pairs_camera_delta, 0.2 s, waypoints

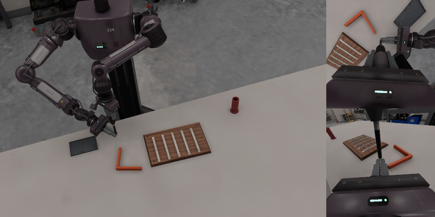R -257 136 1893, 86 49 -14, -48 68 -56, 2. L -258 34 1769, 7 67 74, -78 -43 45, 31. Base. Camera 2324, -7 -66 -75

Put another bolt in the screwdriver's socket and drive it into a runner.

R: position x=+0 y=+0 z=+0 rotation rx=+0.6 ry=+0.2 rz=+0.1 grip=-2 | L: position x=-1 y=+0 z=+1 grip=-31 | base forward=+0 left=+0 turn_left=+0.0
